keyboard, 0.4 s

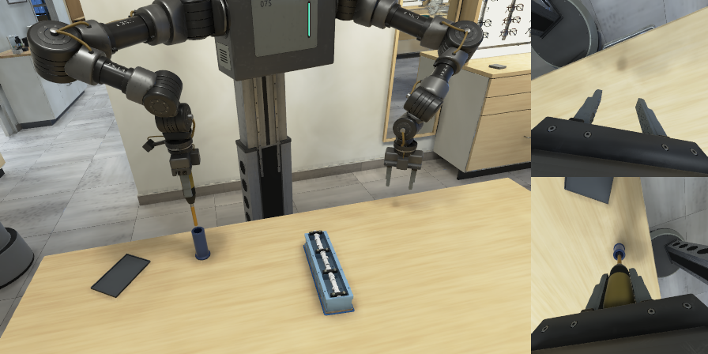R -247 495 806, -1 100 0, -11 0 99, 34. L 408 628 977, 0 100 0, 92 0 -39, 60. Base. Camera 744, -3 51 86, 100 7 0

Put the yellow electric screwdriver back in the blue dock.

R> d2 f20 x10
